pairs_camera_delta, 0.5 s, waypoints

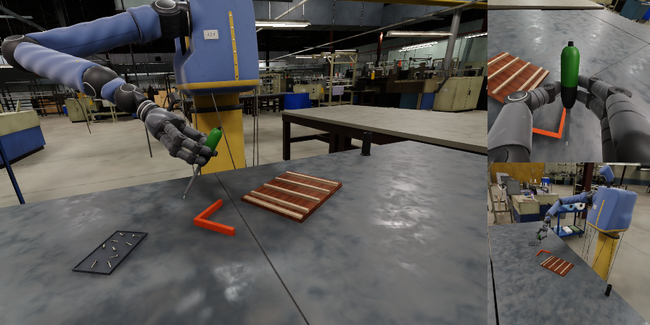R -96 -26 582, 81 56 -17, -35 23 -91, 21, tips 0 -22 176, 15 21 178, -15 22 177. Base. Camera 374, -6 -95 -31

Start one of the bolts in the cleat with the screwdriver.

position x=+100 y=-37 z=+101 rotation rx=-3.0 ry=+1.4 rz=-32.2 grip=-15 thumb thumb_x=+0 thumb_y=+26 thumb_z=-11 index index_x=+0 index_y=-20 index_z=-7 middle middle_x=+0 middle_y=-19 middle_z=-7 | base forward=+0 left=+0 turn_left=+0.0
